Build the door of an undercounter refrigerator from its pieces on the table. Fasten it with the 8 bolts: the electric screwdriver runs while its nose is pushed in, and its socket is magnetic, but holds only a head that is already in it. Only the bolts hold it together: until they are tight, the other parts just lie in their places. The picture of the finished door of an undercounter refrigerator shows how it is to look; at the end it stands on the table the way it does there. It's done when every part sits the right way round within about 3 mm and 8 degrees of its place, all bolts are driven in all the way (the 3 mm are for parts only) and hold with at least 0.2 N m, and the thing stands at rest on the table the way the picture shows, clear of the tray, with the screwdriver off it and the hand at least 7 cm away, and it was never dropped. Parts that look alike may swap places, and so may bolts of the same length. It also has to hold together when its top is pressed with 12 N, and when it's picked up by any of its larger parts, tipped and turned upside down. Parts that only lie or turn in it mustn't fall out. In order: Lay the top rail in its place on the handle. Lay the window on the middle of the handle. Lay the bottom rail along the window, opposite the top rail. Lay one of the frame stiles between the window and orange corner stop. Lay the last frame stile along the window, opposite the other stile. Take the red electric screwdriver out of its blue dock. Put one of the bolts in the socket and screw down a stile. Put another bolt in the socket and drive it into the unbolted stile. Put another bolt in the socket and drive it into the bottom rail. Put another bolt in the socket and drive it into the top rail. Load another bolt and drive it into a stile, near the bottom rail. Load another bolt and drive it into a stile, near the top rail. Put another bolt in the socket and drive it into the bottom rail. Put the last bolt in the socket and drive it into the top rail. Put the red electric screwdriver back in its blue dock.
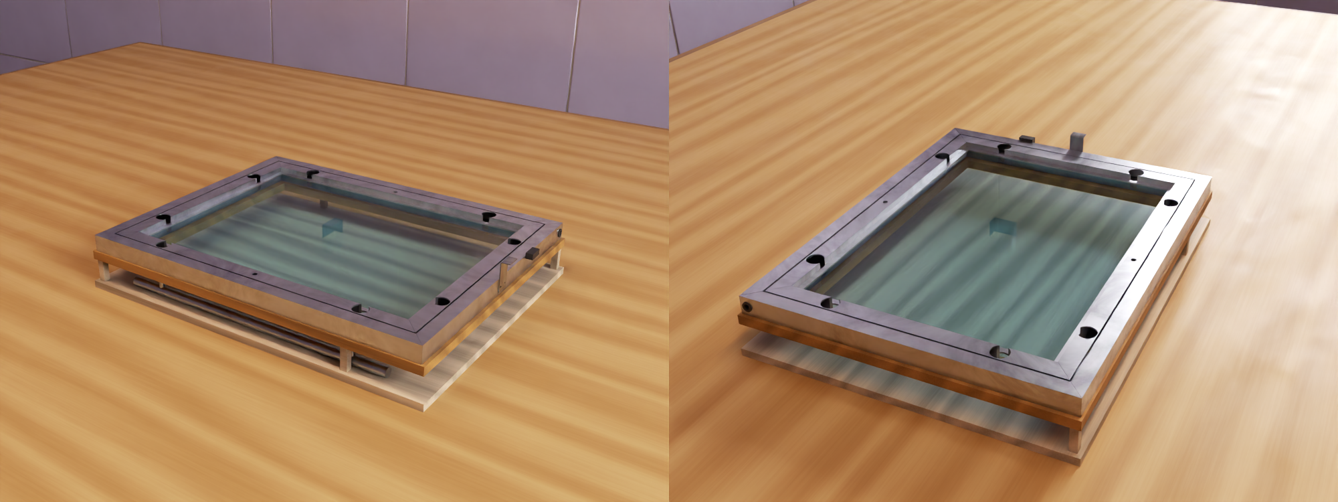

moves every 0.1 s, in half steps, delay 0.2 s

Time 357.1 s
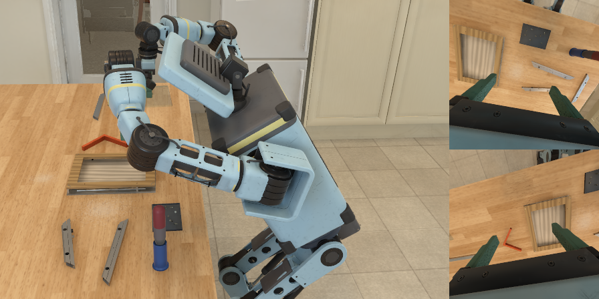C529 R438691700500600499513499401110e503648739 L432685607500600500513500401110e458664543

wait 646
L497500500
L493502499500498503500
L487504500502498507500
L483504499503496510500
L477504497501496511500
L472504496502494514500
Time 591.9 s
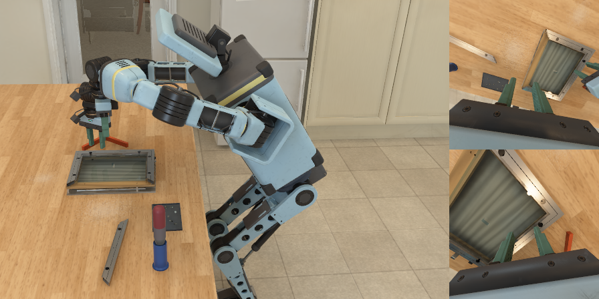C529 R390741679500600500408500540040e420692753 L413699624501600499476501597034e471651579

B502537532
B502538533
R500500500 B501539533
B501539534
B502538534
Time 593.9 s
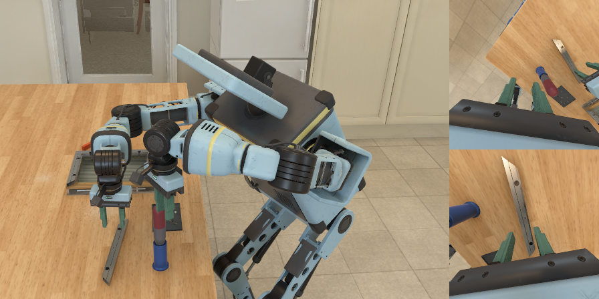C529 R429741560500600500400500500040e428692638 L472699518501600500440501580034e545651499

hold
hold
hold
hold
hold
hold
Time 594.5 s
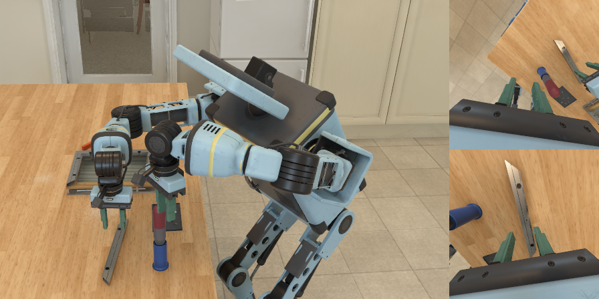C529 R429741559500600500400500500040e428692636 L472699518501600500439501580034e546651498

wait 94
R500506500
R500514500
R499526502
R499536502
R500544500
R498548499499502502500
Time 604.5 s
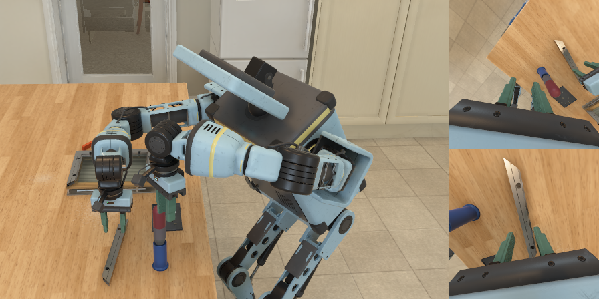C529 R429745559500600500400500500040e428694636 L472699518501600500439501580034e546651498

R500548497
R501544498
R501534498
R500524500
R499516502
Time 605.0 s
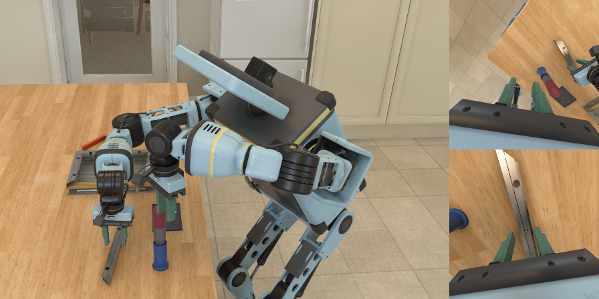C529 R429758558500600500400500501040e429700636 L472699518501600500439501580034e546651498

R499510502
R500506500
hold
hold
hold
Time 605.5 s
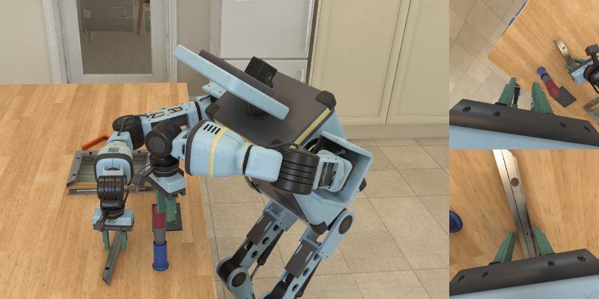C529 R429761558500600500400500501040e429702636 L472699518501600500439501580034e546651498

hold
R500500500500500500460
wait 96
R499498502
R499494502
R499482502
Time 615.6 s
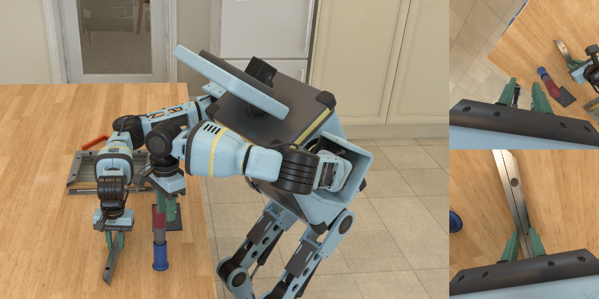C529 R429761558499600500400499501023e429702636 L472699518501600500439501580034e546651498

R500470500
R500460503
R498452509500504500500
R495446519500512500500
R491446531500518500500
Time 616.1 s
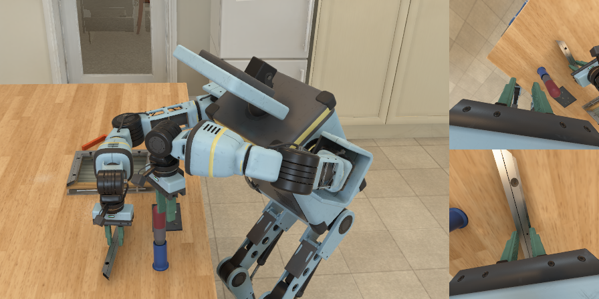C529 R429755559500600500400500501023e429699636 L472699518501600500439501580034e546651498

R488452549501526498500
R484458563501534498500
R480468578500540500500
R478478590500546500500
R476484596500548497500
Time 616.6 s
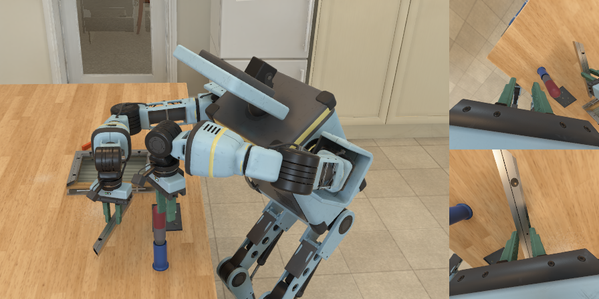C529 R426742570500600500402500521023e425693647 L472699517501600500439501580034e546651498

R475488594501550498500e499490593
R476494593501550498500
R479498592500550500500
R476500596500550500500
R475504597501550498500
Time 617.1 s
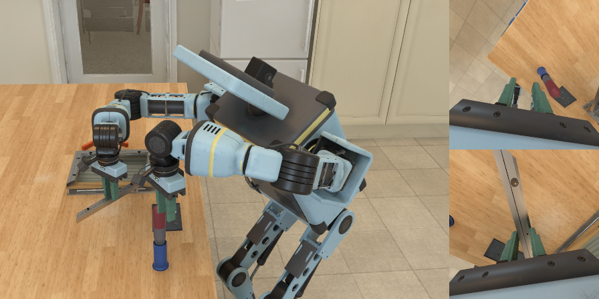C529 R420738595500600499422500562023e424692672 L472699518501600500439501580034e546651498

R474508596501550498500
R473510593500550500500
R477514586500546500500
R480518578503540500500
R484524563503532500500
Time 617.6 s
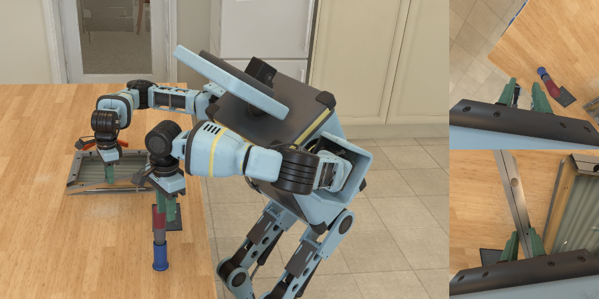C529 R413739621500600499460501592023e431692696 L472699518501600500439501580034e546651498

R488528549500524500500
R493530532500516500500
R497532520500508500500
R500528510500504500500
R501524506
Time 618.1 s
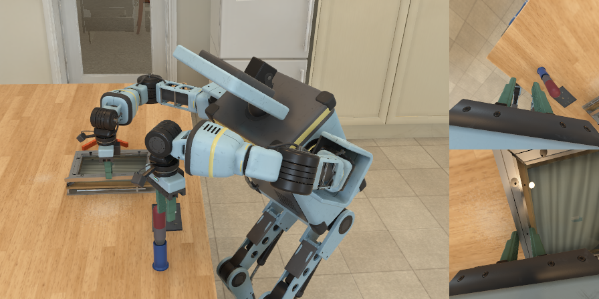C529 R409746637500600500486500599023e438692709 L472699518501600500439501580034e546651498

R500516503
R502510501
R502506501
hold
hold
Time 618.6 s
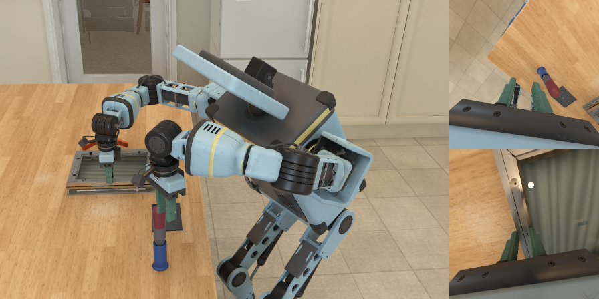C529 R409751638500600500488500599023e439693710 L472699518501600500439501580034e546651498

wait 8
R499500502
R498500506500500503500
R498500509
R501502506
R500506503
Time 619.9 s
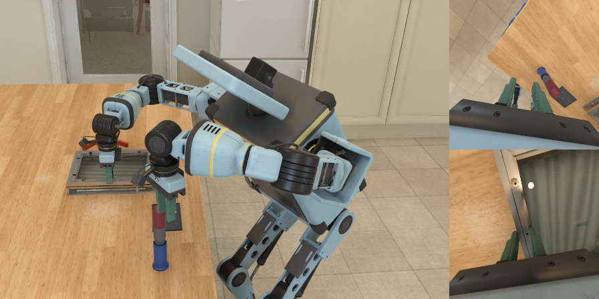C529 R409752639499600500488500599023e439693711 L472699518501600500439501580034e546651498

R502510501
R500510500
hold
R500500500
R499500502
hold
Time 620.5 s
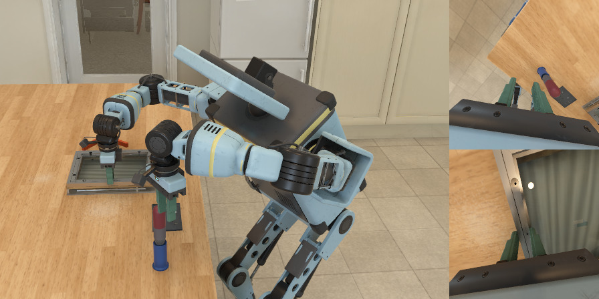C529 R410753640499600500488500599023e440693711 L473699518501600500439501580034e546651498

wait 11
R499498502
hold
R499496502499500502500
hold
R500500503
R502506501
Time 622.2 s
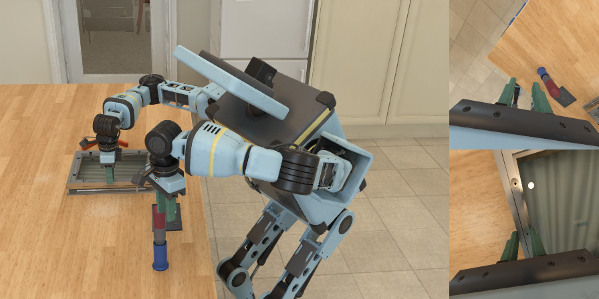C529 R410752640499600499488501599023e440693711 L472699517501600500439501580034e546651498

R502510501
hold
hold
hold
hold
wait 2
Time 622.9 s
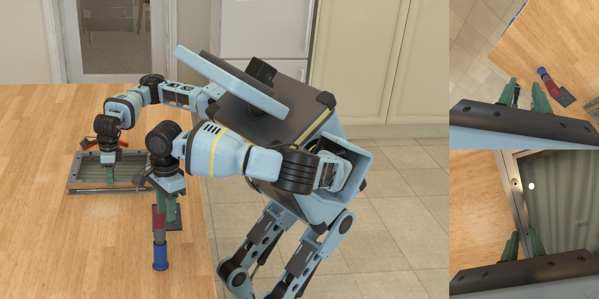C529 R410753640499600499488501599023e440693711 L472699518501600500439501580034e546651498

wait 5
R500508500500500500515
R500508500500500500511
hold
hold
hold
R499500502
R499496502
R500484500
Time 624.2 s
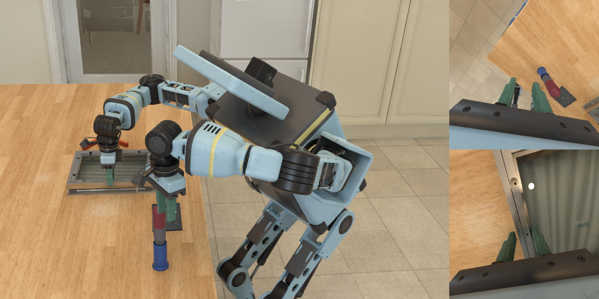C529 R410753640499600499488501599034e440693711 L472699518501600500439501580034e546651498

R501468498
R501458498
R500454500
R500460500
R500470500
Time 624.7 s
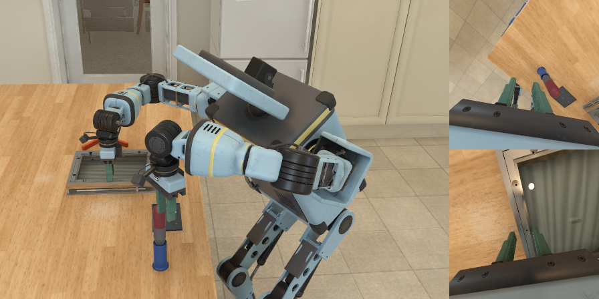C529 R410747640498600499488501599034e440692712 L472699518501600500439501580034e546651498

R502484501
hold
hold
hold
hold
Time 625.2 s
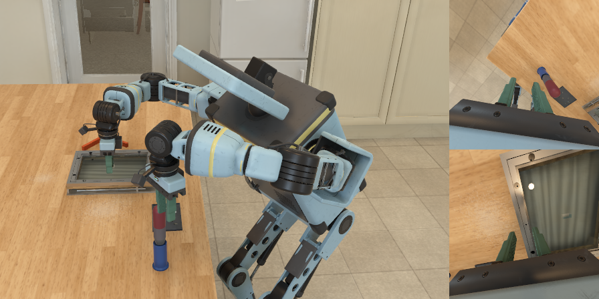C529 R410741640499600499488501599034e440691712 L472699518501600500439501580034e546651498

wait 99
R498498499
R502494494500496500500 L504500501500494500500
R507488488500492500500 L512500501500486500477
R514480478500486500500 L523502503500476500500
R521472466500478500500 L535506504500464500479
R531460451502468501500 L548510507500448500500
R538452438503460500518 L559514508500436500500e550504475
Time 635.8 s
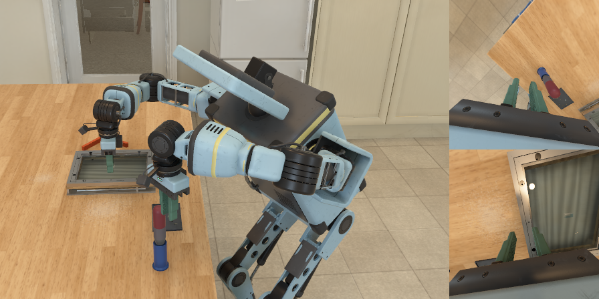C529 R411738637499600499482501598034e439691710 L475699518501600500431501573015e548650497

R542448429501456498500 L568520510500428500500e553516471
R543448425500454500525e466484430 L570526511500424500500e553526468
R543448422500452500500 L569532513500422500500
R543450422500450500500 L567538514500422500500e550526475
R546454422501450498500e478462417 L564542512501426498500
